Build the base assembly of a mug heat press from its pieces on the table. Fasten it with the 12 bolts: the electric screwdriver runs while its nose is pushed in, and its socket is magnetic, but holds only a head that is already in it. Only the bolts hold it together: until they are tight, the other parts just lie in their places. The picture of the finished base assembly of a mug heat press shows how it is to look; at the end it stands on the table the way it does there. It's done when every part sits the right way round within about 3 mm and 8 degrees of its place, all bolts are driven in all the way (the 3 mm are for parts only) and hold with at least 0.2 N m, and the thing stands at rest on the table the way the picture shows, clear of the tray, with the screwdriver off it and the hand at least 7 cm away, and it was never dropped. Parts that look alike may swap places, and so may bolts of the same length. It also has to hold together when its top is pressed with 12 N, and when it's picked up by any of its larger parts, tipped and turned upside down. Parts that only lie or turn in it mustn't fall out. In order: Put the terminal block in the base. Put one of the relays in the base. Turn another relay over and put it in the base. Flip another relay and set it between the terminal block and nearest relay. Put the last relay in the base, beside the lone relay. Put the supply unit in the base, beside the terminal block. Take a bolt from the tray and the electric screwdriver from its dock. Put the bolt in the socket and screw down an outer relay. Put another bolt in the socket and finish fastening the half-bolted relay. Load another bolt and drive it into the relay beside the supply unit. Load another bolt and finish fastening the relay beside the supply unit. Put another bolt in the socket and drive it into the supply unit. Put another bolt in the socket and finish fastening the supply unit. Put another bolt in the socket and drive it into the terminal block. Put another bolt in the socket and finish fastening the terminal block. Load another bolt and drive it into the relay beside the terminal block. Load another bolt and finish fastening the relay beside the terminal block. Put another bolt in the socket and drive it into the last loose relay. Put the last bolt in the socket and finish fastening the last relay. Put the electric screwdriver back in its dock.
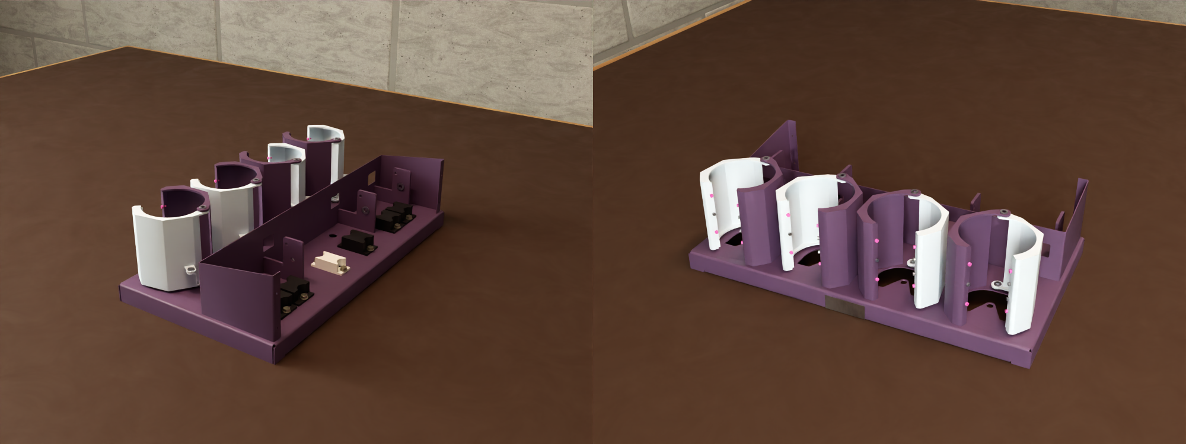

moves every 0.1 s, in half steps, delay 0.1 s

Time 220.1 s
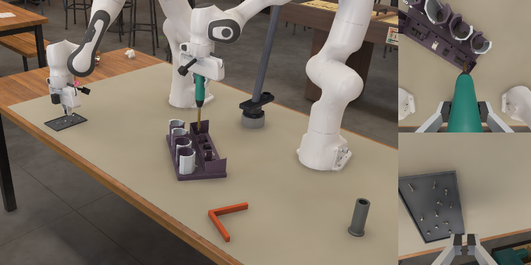C527 R376704685508599490568487428007e450574724 L511659661500600500428499570036e615553641

R440532509512480512500
R464520503505490509500
R484510501
L500498500
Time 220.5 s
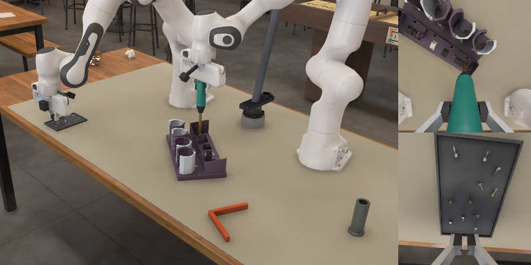C527 R363711687500600500579500439007e444583719 L512663661499600500429500570036e613553640

R500500500500500500500
hold
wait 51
R500504500500498500500 L500500500
R504510502500496500500 L501502502
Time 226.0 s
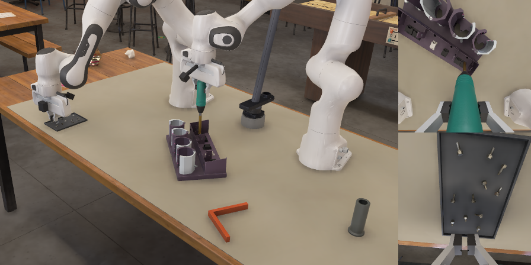C527 R362712687499600500580500440007e443583719 L512663661499600500429500570036e613553640

R507516503500494500500 L503506501
R505516504 L503506501
R502516503500498500500 L503504501
R499510503 L502502499
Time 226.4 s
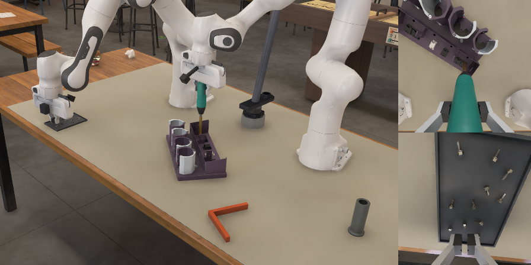C527 R363714688500600500582500442007e442584719 L512665661500600500429500570036e613553640

R499506498 L500504500
R499504498 L500504500
R500506500 L500504500
R501504502 L500504500
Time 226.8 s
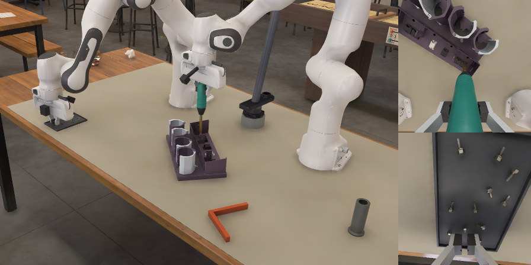C527 R363716688500600500582500442007e442585718 L512665661500600500429500570036e612553640

R500504500
R500502500
hold
R500498500500500500493
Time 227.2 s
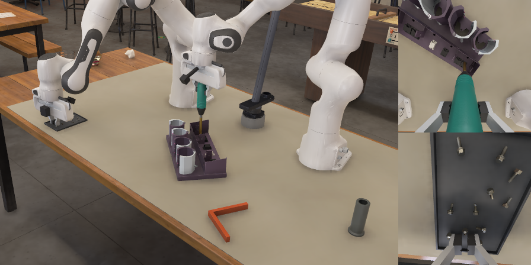C527 R363717688500600500582500442007e441586718 L512665661500600500429500570036e612553640

hold
hold
hold
hold
hold
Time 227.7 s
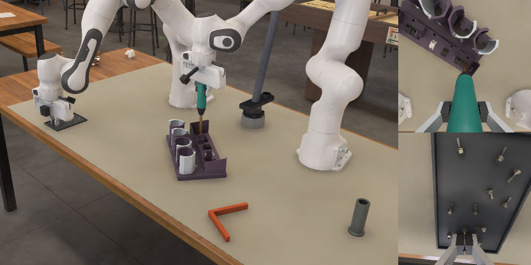C527 R363717688500600500582500442002e441586718 L512665661500600500429500570036e612553640

hold
R500496500
R500490500
R500484500
R503484501
R503488501
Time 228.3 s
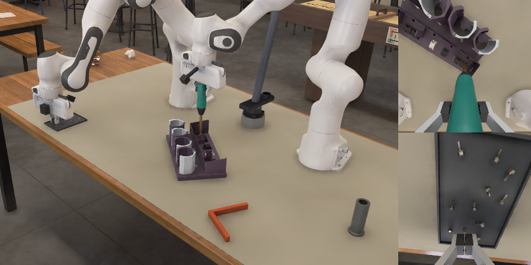C527 R363714688499600500582500442002e442584719 L512665661500600500429500570036e612553640

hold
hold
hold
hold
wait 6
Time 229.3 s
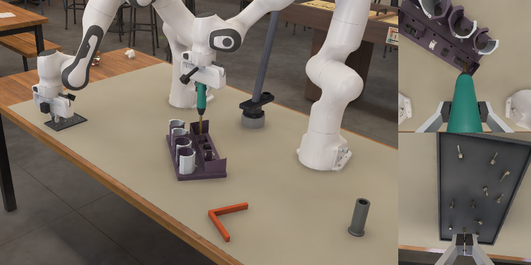C527 R363713688500600500582500442002e443583719 L512665661500600500429500570036e612553640

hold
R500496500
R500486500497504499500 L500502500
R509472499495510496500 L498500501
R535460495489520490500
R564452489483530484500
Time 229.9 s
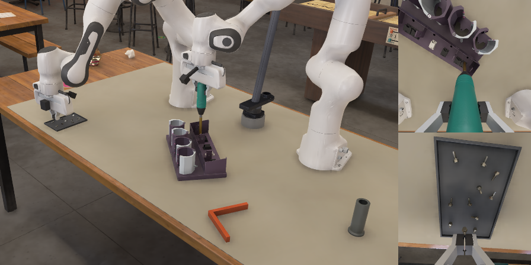C527 R365709688501600497578497438002e444581721 L512665661500600500429500570036e612553640

R585452485478544476500
R595456483475554466500
R596464481473558460500
R593472480475558456500 L502500499500500500500
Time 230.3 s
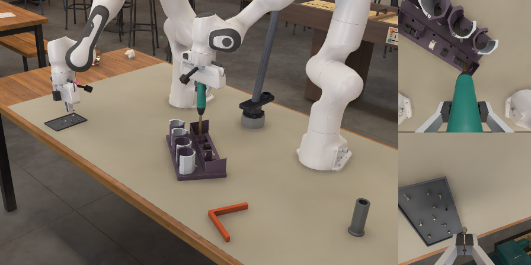C527 R383700685515596477550473418002e451571728 L512665661500600500429500570036e612553640

R589480480478556450500 L503500501
R586482482481554446500
R586484482483552442500 L501502502
R586484482485550438500 L500504500
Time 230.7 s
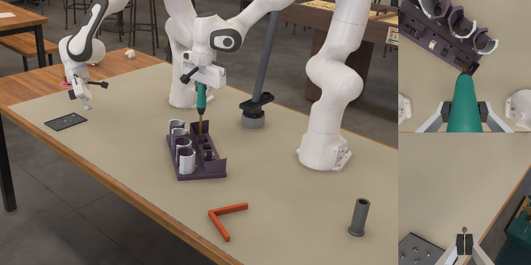C527 R402696681533582453500451413002e456565735 L512665661499600500429500570036e612553640

R584484483487544437500
R585484485490540434500
R591482484492538430500
R595480483494534429500
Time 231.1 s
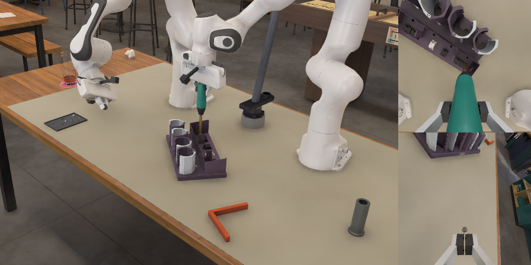C527 R420692677547559434450457425002e458564737 L512665661499600500429500570036e612553640

R598478484495526430500
R600478483494520433500
R601482480496516441500
R596490476498510454500
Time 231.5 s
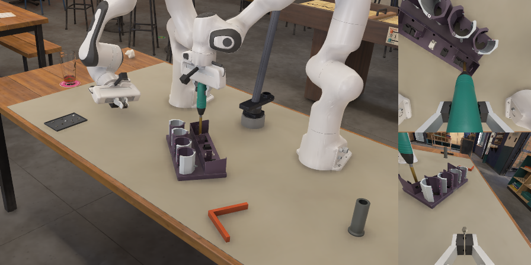C527 R441688673555532423422487439002e458563738 L512665661499600500429500570036e612553640

R579498465499504475500
R559506459
R540508461
R524508474499500498500
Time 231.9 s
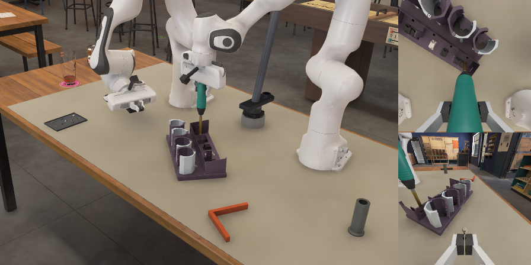C527 R457688665557522421419499442002e459564734 L512665661499600500429500570036e612553640

R510504486
R502502496
hold
hold
R500500500
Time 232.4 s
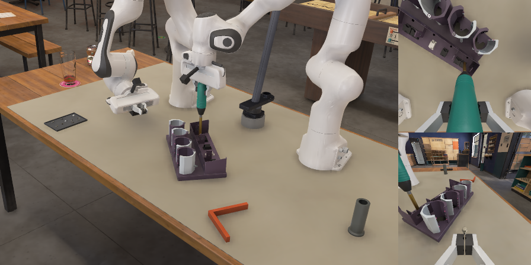C527 R458688663557521421419499442002e459565733 L512665661499600500429500570036e612553640

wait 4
L503502501
L503500501
L503500501
L503502501
L501502502
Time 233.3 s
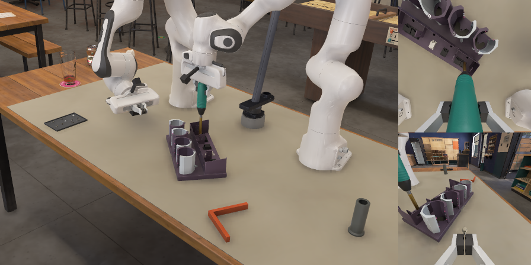C527 R458688663557521421419499442002e459565733 L512665661499600500429499570036e613553640

L499502503
L497502499
hold
L501502494
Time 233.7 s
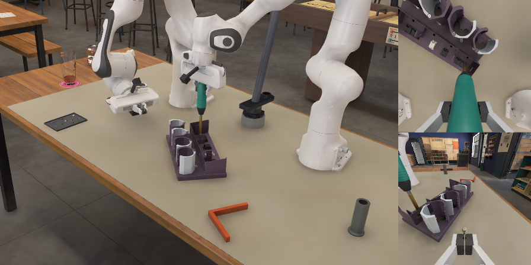C527 R458688663557521421419499442002e459565733 L512665661500600500429500570036e612553640

L503502498
L502504499
L501504502
hold
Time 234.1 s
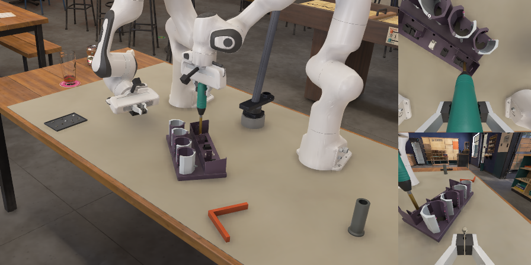C527 R458688663557521421419499442002e459565733 L512665661499600500429499570036e612553640

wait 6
L500500500
L500496500
L500492500
L500488500
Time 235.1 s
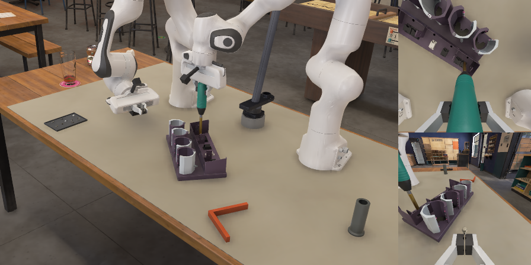C527 R458688663557521421419499442002e459565733 L512665661499600500429500570036e612553640

L500486500
hold
hold
hold
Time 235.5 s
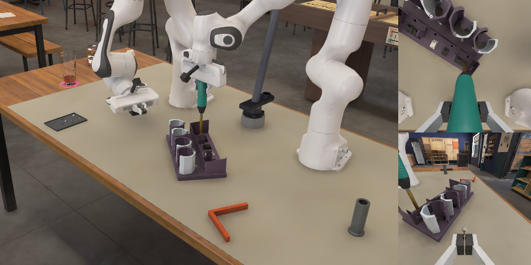C527 R458688663557521421419499442002e459565733 L513664661500600500429500570036e614553640

hold
hold
hold
hold
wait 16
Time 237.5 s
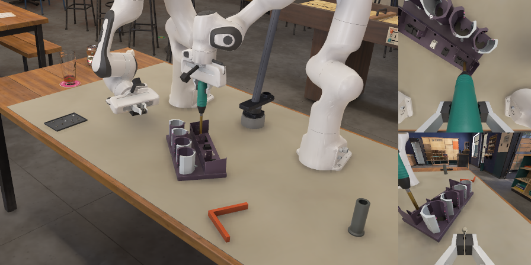C527 R458688663557521421419499442002e459565733 L513664661500600500429500570036e614553640

hold
hold
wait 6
L498500501
L498504501
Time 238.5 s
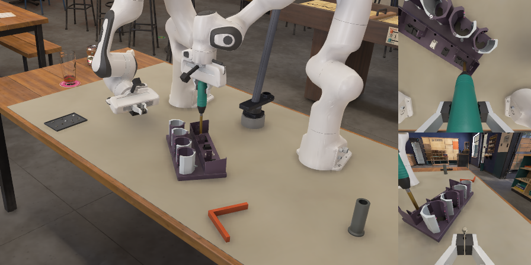C527 R458688663557521421419499442002e459565733 L513664661500600500429500570036e614553640

L497504499
L499504498
L500502500
L503504501
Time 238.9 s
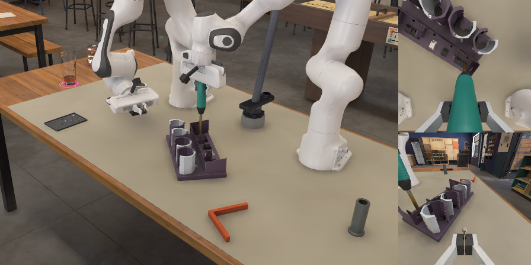C527 R458688663557521421419499442002e459565733 L512665661500600500429500570036e612553640

L501504502
L500506500
hold
hold
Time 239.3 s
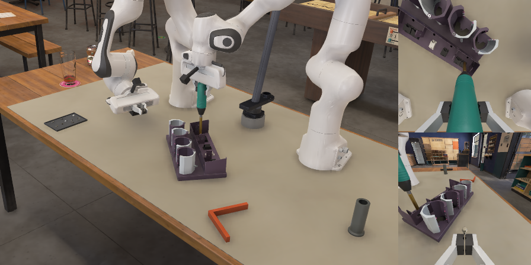C527 R458688663557521421419499442002e459565733 L512665661500600500429500570036e612553640

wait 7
L499502503
hold
L499502503
hold
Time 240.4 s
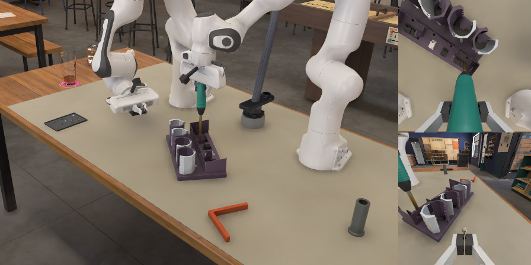C527 R458688663557521421419499442002e459565733 L512665662500600500429500570036e612553640

L499502498
L501504497
hold
L504502500
L504502502
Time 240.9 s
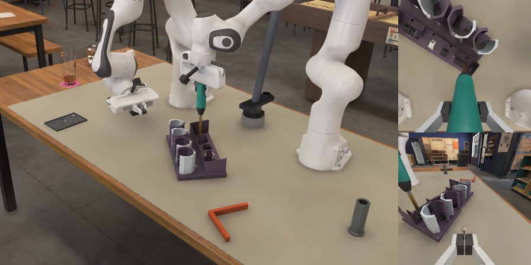C527 R458688663557521421419499442002e459565733 L512665661500600500429500570036e612553640

hold
L500504500
hold
hold
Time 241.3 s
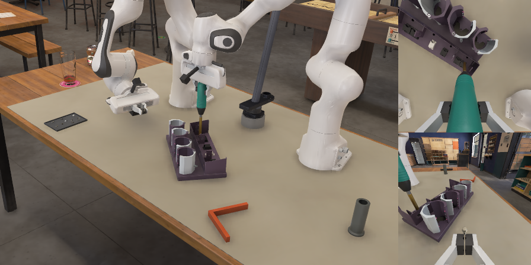C527 R458688663557521421419499442002e459565733 L512665662499600500429500570036e612553640

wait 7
L500502500
L502500499
L503500498
hold
